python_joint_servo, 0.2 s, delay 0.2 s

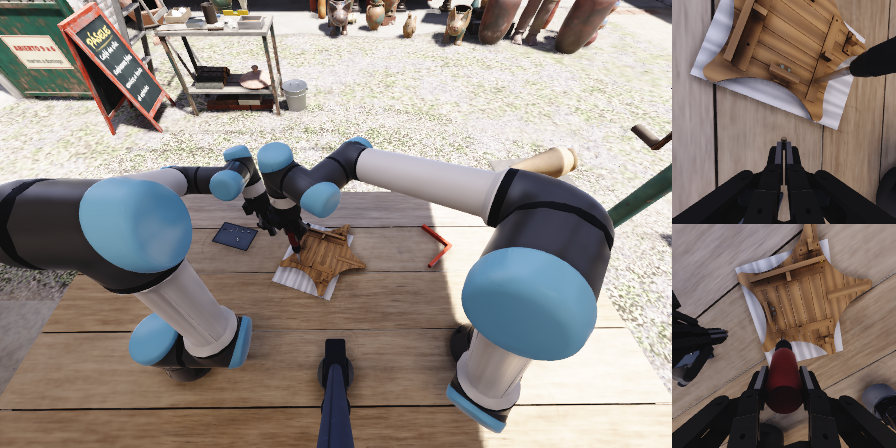R joints 49 18 89 107 90 85, 351 125 211, 0 0 -100, -57 -82 0, 34. L joints 1 7 120 108 77 92, 440 224 97, -33 -22 -92, -94 -1 34, 2. Camera -87 -1 855, 59 0 -81, -1 -100 0
right.servo_j([0.863, 0.311, 1.561, 1.869, 1.573, 1.475])
right.gripper.move(0.034)
left.servo_j([0.017, 0.122, 2.090, 1.878, 1.340, 1.599])
left.gripper.move(0.002)

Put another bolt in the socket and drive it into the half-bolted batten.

right.servo_j([0.862, 0.311, 1.573, 1.885, 1.570, 1.474])
right.gripper.move(0.000)
left.servo_j([0.085, 0.195, 2.021, 1.812, 1.257, 1.366])
left.gripper.move(0.000)
